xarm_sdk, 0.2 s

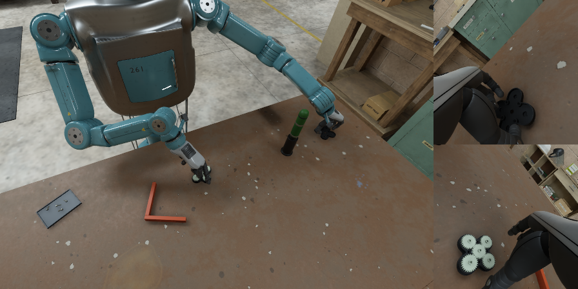R 500 26 57, 0 0 -100, 91 42 0, 72, tips 15 -12 123, 15 106 124, 7 43 74. L 520 621 16, 0 0 -100, -10 -99 0, 36, tips 15 -12 112, 15 -82 113, 7 -44 74. Base. Camera 893 -102 744, -54 28 -79, 43 90 3
right.set_servo_cartesian([499.7, 26.1, 57.0, 179.8, -0.2, 114.7])
right.set_gripper_position(638)
right.move_thumb(15.0, -12.4, 122.6)
right.move_index(15.2, 106.0, 123.5)
right.move_middle(6.5, 43.3, 74.0)
left.set_servo_cartesian([520.3, 621.5, 16.0, 180.0, -0.1, -5.7])
left.set_gripper_position(322)
left.move_thumb(15.0, -11.6, 111.7)
left.move_index(15.2, -82.3, 113.0)
left.move_middle(6.5, -43.7, 74.0)
base.move(0.0, 0.0, 0.0)

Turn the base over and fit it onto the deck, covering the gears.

right.set_servo_cartesian([499.6, 26.2, 57.0, 179.8, -0.2, 114.7])
right.set_gripper_position(631)
right.move_thumb(15.1, -12.2, 122.7)
right.move_index(15.3, 106.1, 124.0)
right.move_middle(6.5, 43.2, 74.0)
left.set_servo_cartesian([520.4, 621.4, 7.0, 179.8, -0.2, -5.7])
left.move_thumb(15.0, -11.6, 111.9)
left.move_index(15.3, -82.7, 112.8)
left.move_middle(6.6, -43.8, 73.4)
base.move(0.0, 0.2, 0.0)
